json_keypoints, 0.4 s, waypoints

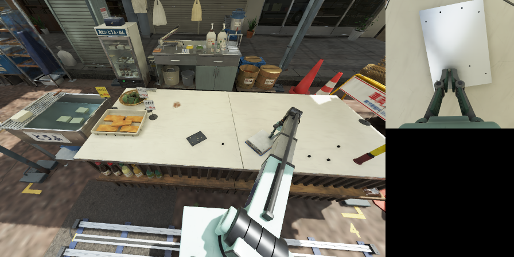R 687 -404 63, -18 30 -94, 87 50 -1, 6. Base. Head 3 48. Camera 33 175 858, 67 4 -75, 6 -100 0
{"arm": {"points": [708.5, -439.2, 175.3, 675.8, -410.0, 62.8, 698.6, -397.1, 62.5]}, "base": [0.0, 0.0, 0.000], "head": [0.058, 0.842]}

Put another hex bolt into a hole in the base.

{"arm": {"points": [708.6, -439.2, 175.2, 673.2, -411.6, 62.8, 701.3, -395.6, 62.5]}, "base": [0.1, -0.3, 0.000]}
